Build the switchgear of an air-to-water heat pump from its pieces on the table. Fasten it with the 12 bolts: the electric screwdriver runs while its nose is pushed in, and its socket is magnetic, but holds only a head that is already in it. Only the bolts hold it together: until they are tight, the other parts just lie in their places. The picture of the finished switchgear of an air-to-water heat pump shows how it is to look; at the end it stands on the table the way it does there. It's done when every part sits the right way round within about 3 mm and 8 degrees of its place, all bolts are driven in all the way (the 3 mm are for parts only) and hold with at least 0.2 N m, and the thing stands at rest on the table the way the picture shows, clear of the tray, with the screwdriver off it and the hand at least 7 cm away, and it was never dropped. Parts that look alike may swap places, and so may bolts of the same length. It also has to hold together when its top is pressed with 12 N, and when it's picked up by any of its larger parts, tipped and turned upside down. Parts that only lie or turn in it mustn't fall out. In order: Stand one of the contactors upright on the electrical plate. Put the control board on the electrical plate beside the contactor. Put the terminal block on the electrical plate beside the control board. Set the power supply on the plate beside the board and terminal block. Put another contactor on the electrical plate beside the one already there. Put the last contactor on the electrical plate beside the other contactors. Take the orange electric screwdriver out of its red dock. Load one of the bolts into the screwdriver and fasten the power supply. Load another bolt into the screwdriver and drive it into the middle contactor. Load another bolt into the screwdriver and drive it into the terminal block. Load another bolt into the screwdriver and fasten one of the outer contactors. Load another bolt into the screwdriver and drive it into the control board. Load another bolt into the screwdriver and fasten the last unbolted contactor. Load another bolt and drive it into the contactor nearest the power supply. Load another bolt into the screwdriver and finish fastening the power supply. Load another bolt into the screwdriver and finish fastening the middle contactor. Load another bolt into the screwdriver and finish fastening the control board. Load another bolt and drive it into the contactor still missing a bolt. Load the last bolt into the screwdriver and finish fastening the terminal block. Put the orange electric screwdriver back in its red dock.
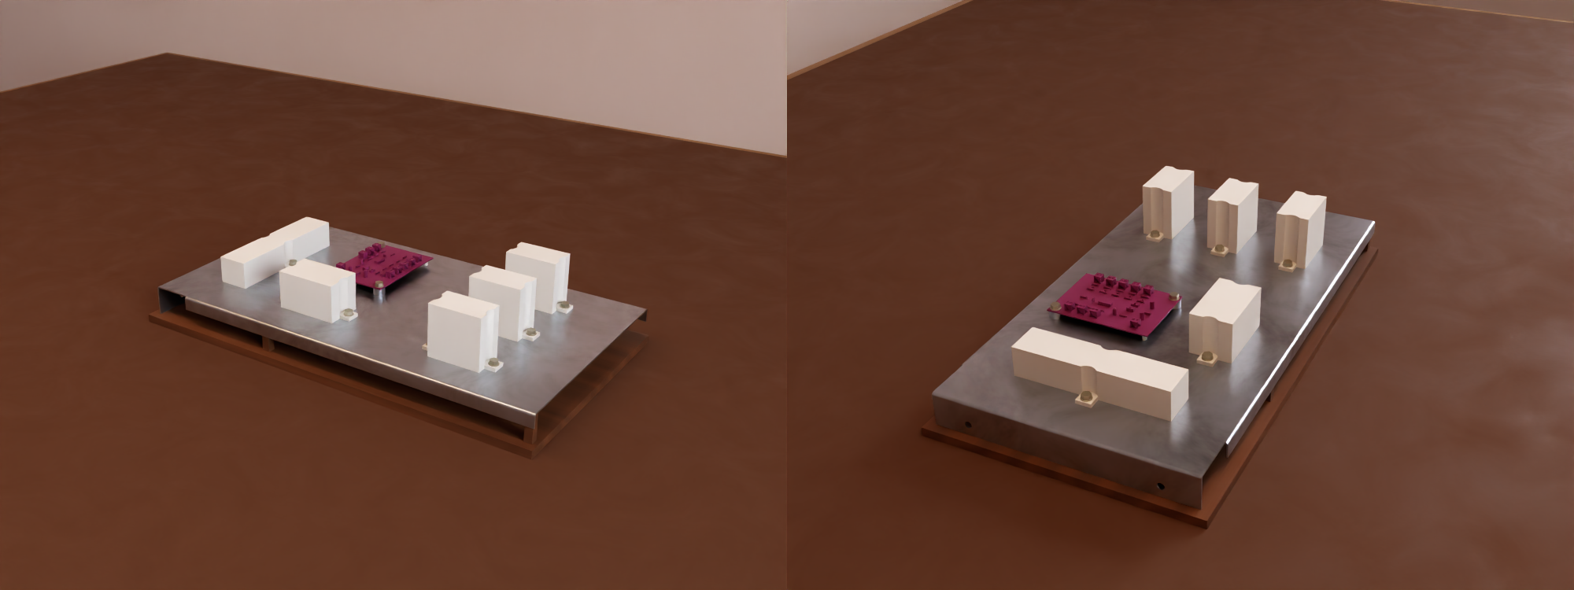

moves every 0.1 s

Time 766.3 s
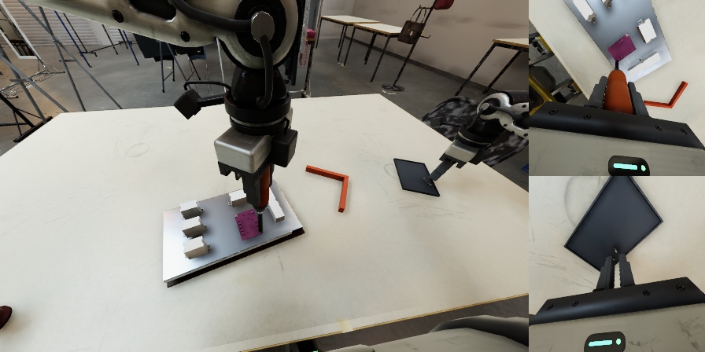C546 R629597343500600500577500563010e623537271 L498559298500600500545500589034e430487284 E492546

hold
L500499500
L501501500
hold
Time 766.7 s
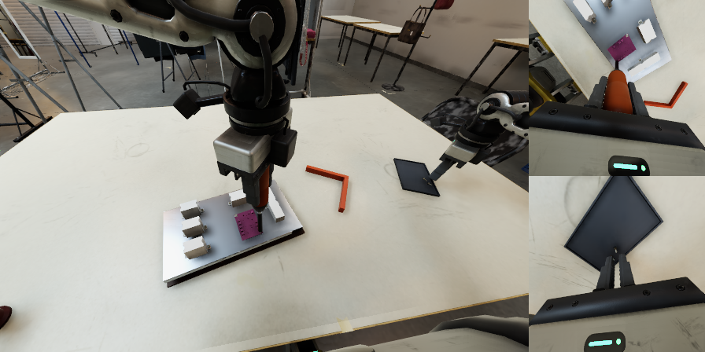C546 R629597343500600500577500563010e623537271 L498559298500600500545500589034e430487284 E492546

L500502500
hold
hold
L500502500
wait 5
L500501500
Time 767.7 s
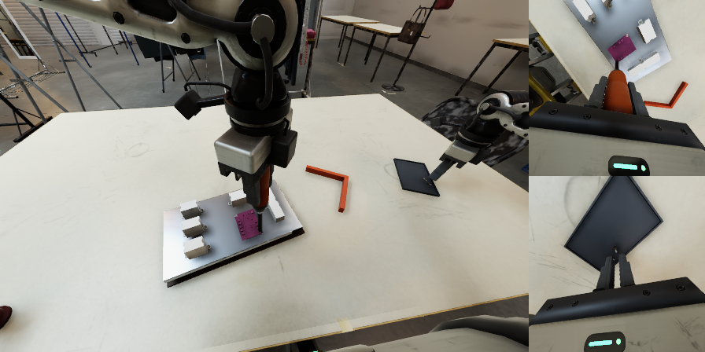C546 R629597344500600500577500563010e623537272 L498559298500600500545500589034e430487284 E492546

L500499501
L501498501
hold
hold
L500499500
